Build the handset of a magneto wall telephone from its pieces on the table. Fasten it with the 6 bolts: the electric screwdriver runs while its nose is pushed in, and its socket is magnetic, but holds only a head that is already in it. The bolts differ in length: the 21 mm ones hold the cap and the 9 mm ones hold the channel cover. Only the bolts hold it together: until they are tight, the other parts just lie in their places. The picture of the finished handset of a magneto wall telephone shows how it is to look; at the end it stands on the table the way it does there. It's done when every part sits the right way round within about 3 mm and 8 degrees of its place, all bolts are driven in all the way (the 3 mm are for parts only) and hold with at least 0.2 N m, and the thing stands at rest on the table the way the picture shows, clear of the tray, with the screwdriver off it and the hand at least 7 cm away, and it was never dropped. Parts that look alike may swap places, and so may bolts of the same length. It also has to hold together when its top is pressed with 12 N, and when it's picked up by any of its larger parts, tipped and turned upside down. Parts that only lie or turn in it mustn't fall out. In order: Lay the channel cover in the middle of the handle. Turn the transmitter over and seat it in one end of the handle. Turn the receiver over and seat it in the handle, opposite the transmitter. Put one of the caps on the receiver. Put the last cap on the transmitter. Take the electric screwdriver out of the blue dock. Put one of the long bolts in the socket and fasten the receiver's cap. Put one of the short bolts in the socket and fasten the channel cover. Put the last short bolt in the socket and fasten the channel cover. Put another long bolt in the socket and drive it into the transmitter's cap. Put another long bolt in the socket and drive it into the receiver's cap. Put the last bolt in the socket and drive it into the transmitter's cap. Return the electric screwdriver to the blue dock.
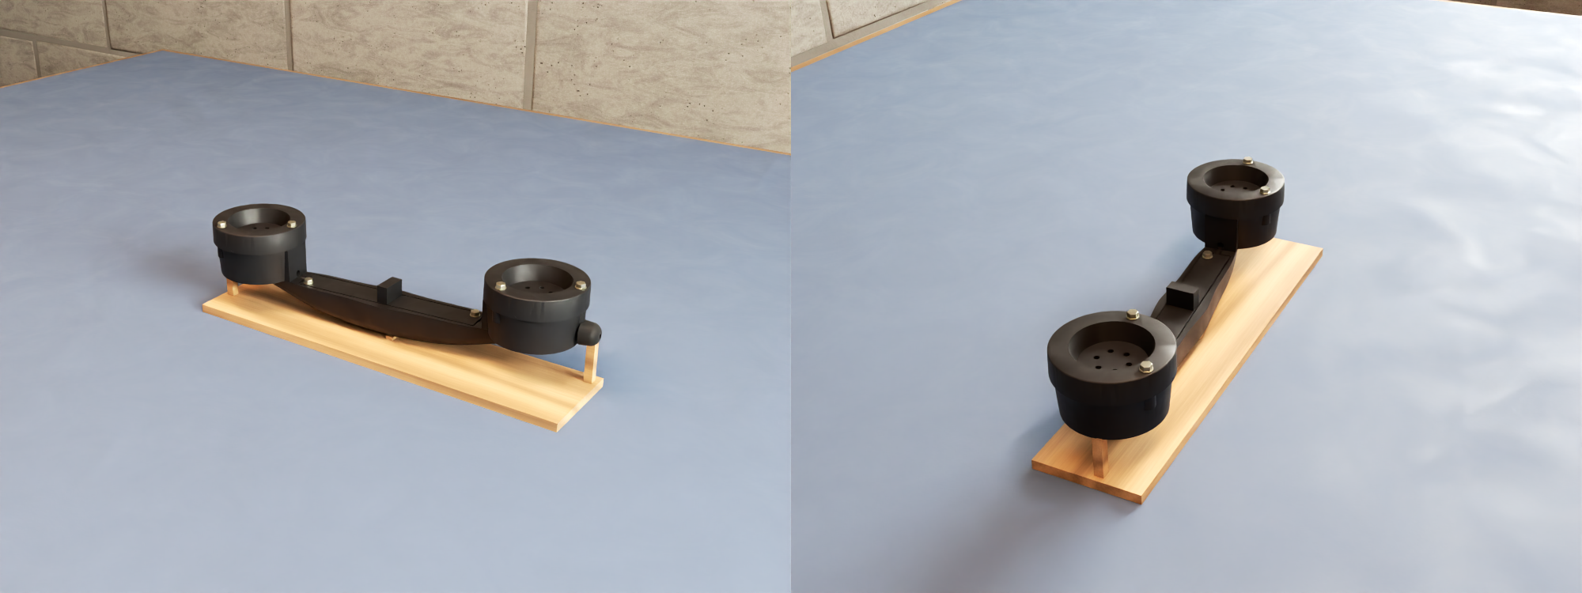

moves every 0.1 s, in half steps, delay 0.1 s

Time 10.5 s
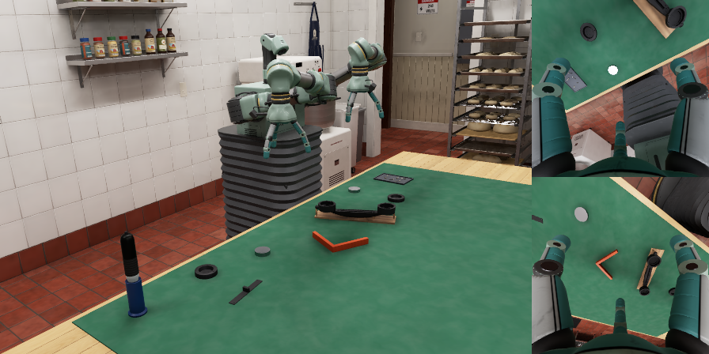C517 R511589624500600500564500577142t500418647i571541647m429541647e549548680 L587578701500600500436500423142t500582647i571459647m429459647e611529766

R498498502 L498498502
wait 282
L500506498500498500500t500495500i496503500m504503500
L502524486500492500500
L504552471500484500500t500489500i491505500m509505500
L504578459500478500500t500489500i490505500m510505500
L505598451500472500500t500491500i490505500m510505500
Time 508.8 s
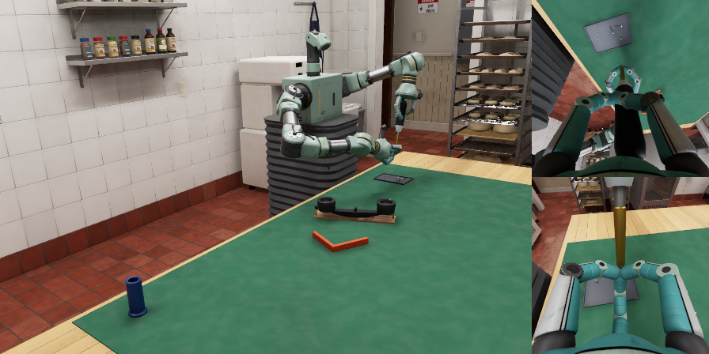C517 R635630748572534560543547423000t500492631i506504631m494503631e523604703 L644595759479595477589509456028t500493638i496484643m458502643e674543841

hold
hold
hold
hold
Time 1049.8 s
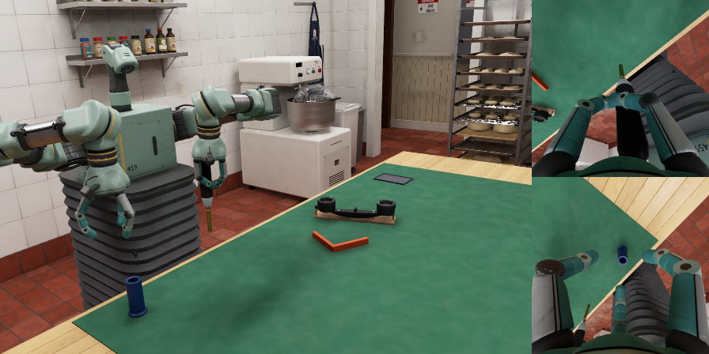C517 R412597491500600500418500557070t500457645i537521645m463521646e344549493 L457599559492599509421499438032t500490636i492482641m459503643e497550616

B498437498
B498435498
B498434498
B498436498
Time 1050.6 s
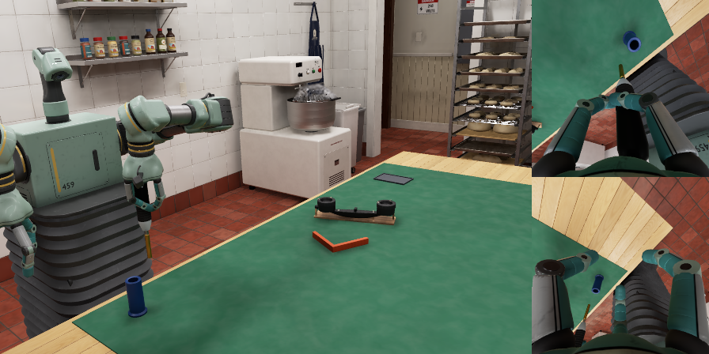C517 R377597453500600501418500558070t500457645i537521645m463521646e310549456 L423599521493599509421500439032t500490636i492482641m459503643e464550578

B499469499
B499480499
B500491500
hold
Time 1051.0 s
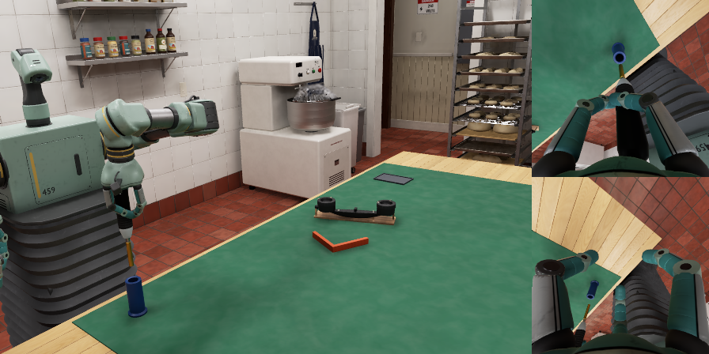C517 R369597445500600501419500558070t500457645i537521645m463521646e301549446 L415599512493599509420500439032t500490636i492482641m459503643e456550568

hold
hold
hold
hold
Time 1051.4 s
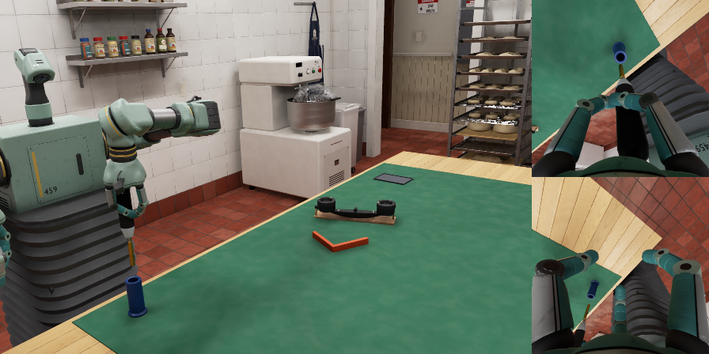C517 R371597446500600500418499558070t500457645i537521645m463521646e301549446 L417599513492599509421499439032t500490636i492482641m459503643e455550568

hold
hold
hold
hold
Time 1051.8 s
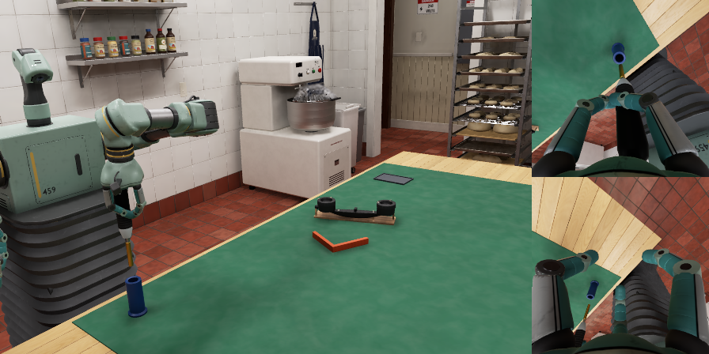C517 R370597445500600501418500558070t500457645i537521645m463521646e301549446 L416599512492599509421499439032t500490636i492482641m459503643e455550567

hold
hold
hold
hold
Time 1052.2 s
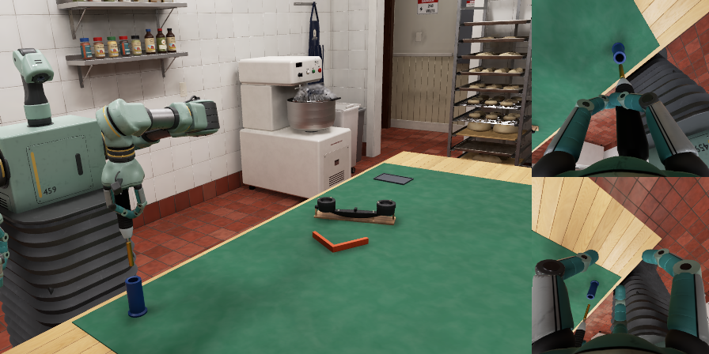C517 R370597445500600500418500558070t500457645i537521645m463521646e301549446 L416599512492599509421499439032t500490636i492482641m459503643e455550567

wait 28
L500498502
L502510498
L503526492
L503548490
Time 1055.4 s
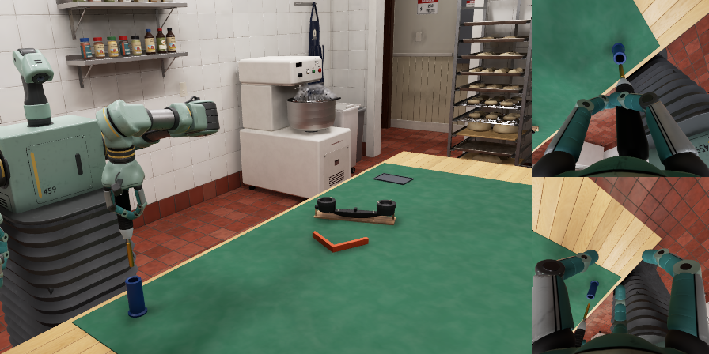C517 R370597445500600500418500558070t500457645i537521645m463521646e301549446 L416600512492599509421499439032t500490636i492482641m459503643e455551567

L501564492
L500574498
L498578502
L499576504
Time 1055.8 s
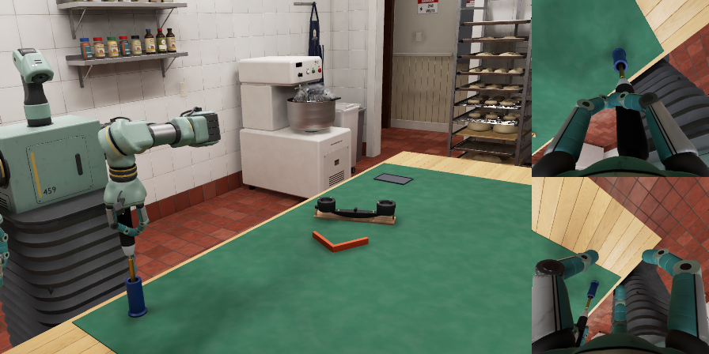C517 R370597445500600500418500558070t500457645i537521645m463521646e301549446 L416611510492599509421499439032t500490636i492482641m459503643e456557566

L499572504
L499560504
L498548502
L498528502
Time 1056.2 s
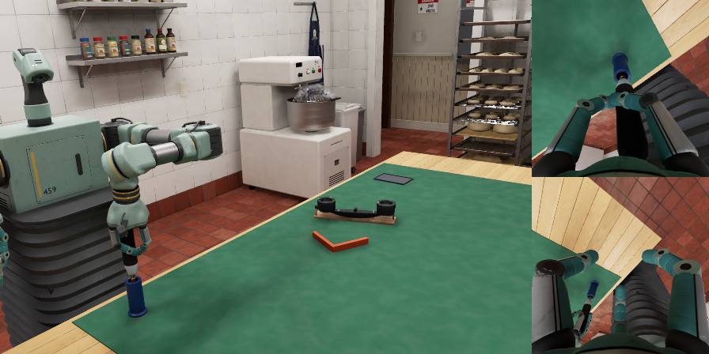C517 R370597445500600500418500558070t500457645i537521645m463521646e301549446 L416623510492599509421499439032t500490636i491482641m459503643e457566565

hold
L499500504
hold
hold
L500496502
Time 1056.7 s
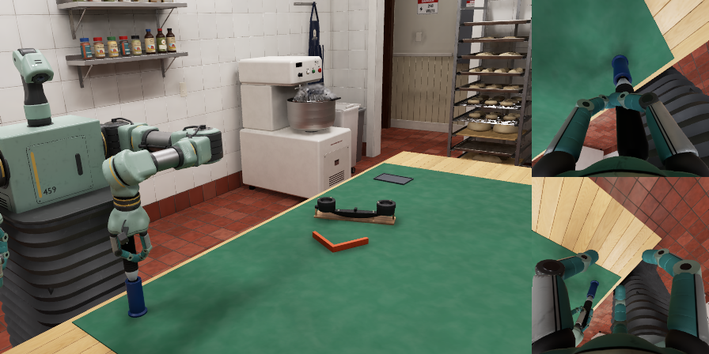C517 R370597445500600500418500558070t500457645i537521645m463521646e301549446 L416626510492599509421499439032t500490636i491482641m459503643e457569565

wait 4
L500498502
L500500502
L500504502
L500506502
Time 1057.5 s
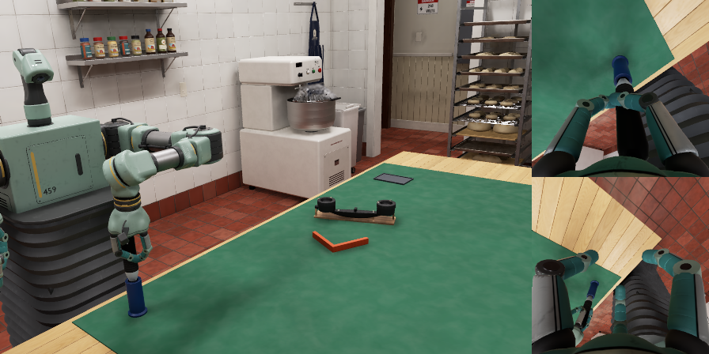C517 R370597445500600500418500558070t500457645i537521645m463521646e301549446 L416627510492599509421499439032t500490636i491482641m459503643e457569565

L500510502
L500508502e500518498
hold
L500500502
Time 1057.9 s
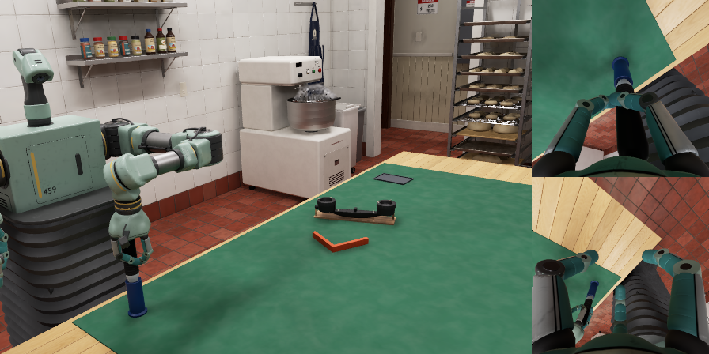C517 R370597445500600500418500558070t500457645i537521645m463521646e301549446 L417629510492599509421499439032t500490636i491482641m459503643e457570565

hold
hold
L500496502
hold
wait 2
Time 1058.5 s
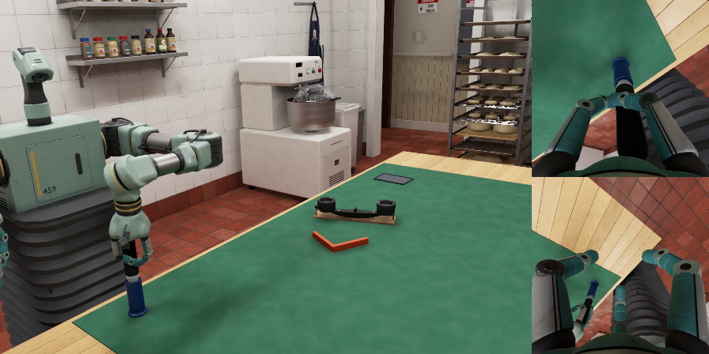C517 R370597445500600500418500558070t500457645i537521645m463521646e301549446 L417629510492599509421499439032t500490636i491482641m459503643e457572565

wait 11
L501498504t500496496i482529476m540501485
Lt500521509i501519494m527494495
Lt500558514i534500508m500480504
L498498502t500571511i562482506m483470503
Lt500566505i558477505m480469501
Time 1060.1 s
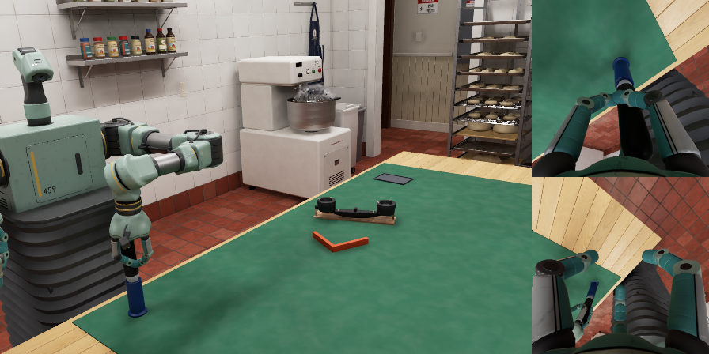C517 R370597445500600500418500558070t500457645i537521645m463521646e301549446 L417629510492599509421499439023t500504641i498490642m457498645e457571565

Lt500535496i541482499m482477499
Lt500511498i518493497m494489499
Lt500501500
Lm502501500
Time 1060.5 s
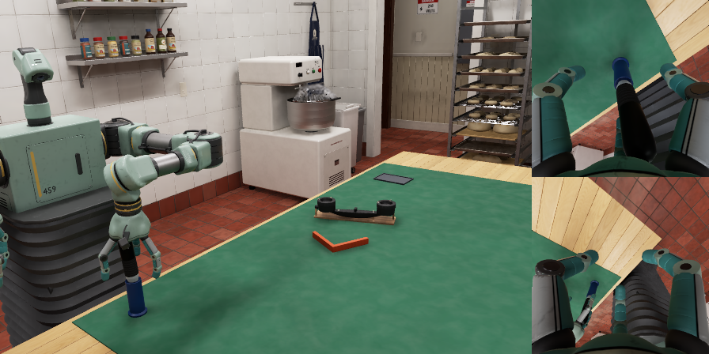C517 R370597445500600500418500558070t500457645i537521645m463521646e301549446 L417629510492599509421499439119t500569646i556468648m440466647e457572565

hold
Lt500499500
hold
L501490504
L499470504
L499444504
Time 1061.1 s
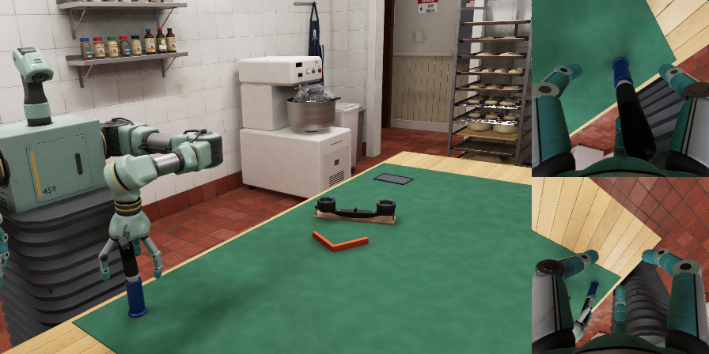C517 R370597445500600500418500558070t500457645i537521645m463521646e301549446 L417629510492599509421499439118t500567647i558467647m442467646e457572565

L499418504
L500402502
L498392502
L498394502
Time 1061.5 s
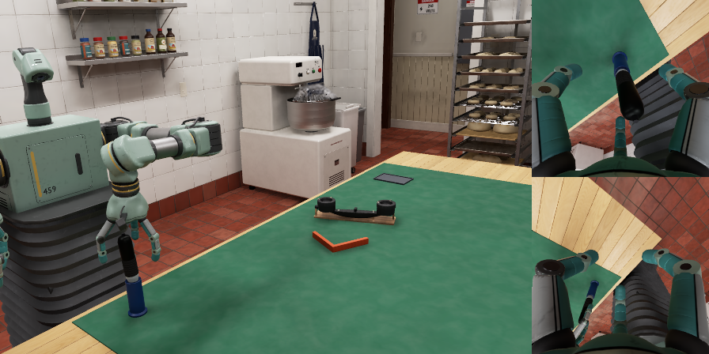C517 R370597445500600500418500558070t500457645i537521645m463521646e301549446 L417616510492599509421499439118t500567647i558467647m442467646e457564565

L497402505
L499416504
L499432504
L501450504
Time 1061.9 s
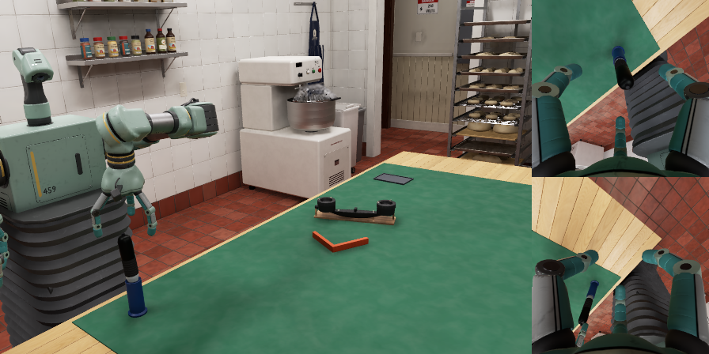C517 R370597445500600500418500558070t500457645i537521645m463521646e301549446 L416600510492599509421499439118t500567647i558467647m442467646e455552566

L501470504
hold
hold
hold
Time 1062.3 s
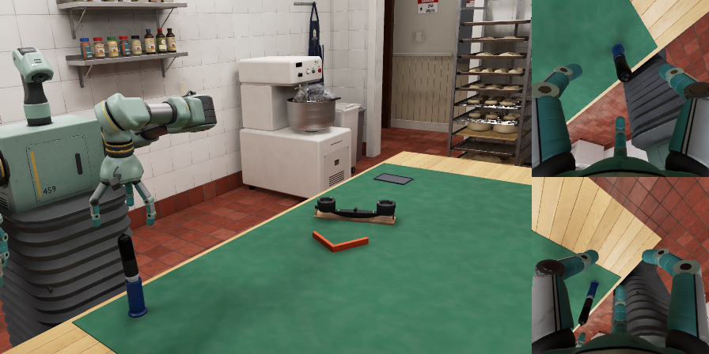C517 R370597445500600500418500558070t500457645i537521645m463521646e301549446 L416595510492599509421499439118t500567647i558467647m442467646e454547566

L499498504
hold
hold
hold
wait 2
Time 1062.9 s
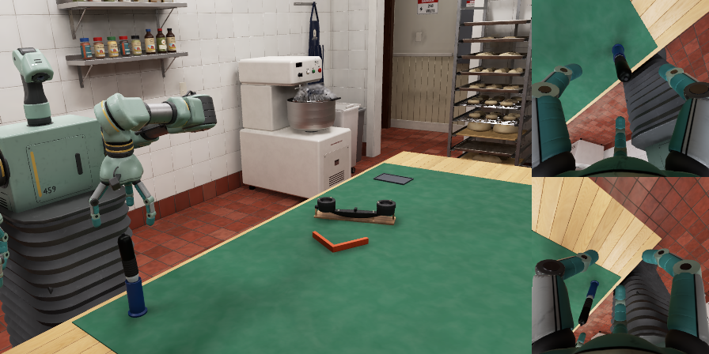C517 R370597445500600500418500558070t500457645i537521645m463521646e301549446 L416595510492599509421499439118t500567647i558467647m442467646e453547566

hold
hold
hold
hold
